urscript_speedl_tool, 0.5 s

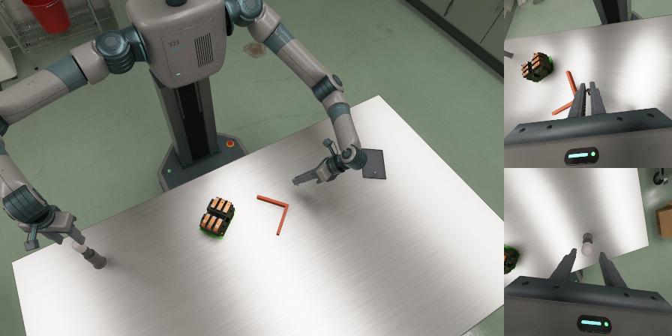R -556 1049 380, 0 100 1, -100 0 2, 56. L 180 1205 680, -65 75 8, 54 38 75, 11. Base. Camera 1293, 0 85 52, 100 0 0

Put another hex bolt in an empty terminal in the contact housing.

speedl(in_tool([0.000, 0.000, 0.000, 0.00, 0.00, 0.00]), a=5) # right
rq_move(143) # right
speedl(in_tool([0.087, -0.171, 0.126, 0.20, 0.41, -0.47]), a=5) # left
rq_move(255) # left
set_base([0.000, 0.000, 0.000])
